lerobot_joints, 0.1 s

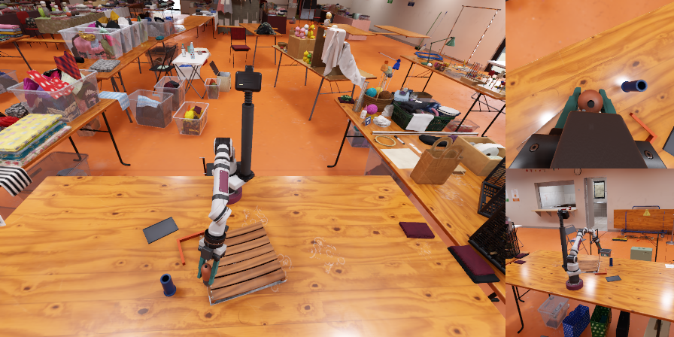R joints -45 44 65 -32 58 22, 458 381 198, 40 10 -91, 26 -97 1, 34. Camera 667 728 979, -61 -50 -62, -66 75 5
{"j1.pos": -44.7, "j2.pos": 44.2, "j3.pos": 65.3, "j4.pos": -31.6, "j5.pos": 58.1, "j6.pos": 22.1, "grip.pos": 43}

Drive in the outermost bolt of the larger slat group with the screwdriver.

{"j1.pos": -44.7, "j2.pos": 44.6, "j3.pos": 66.2, "j4.pos": -31.4, "j5.pos": 56.6, "j6.pos": 23.0, "grip.pos": 0}
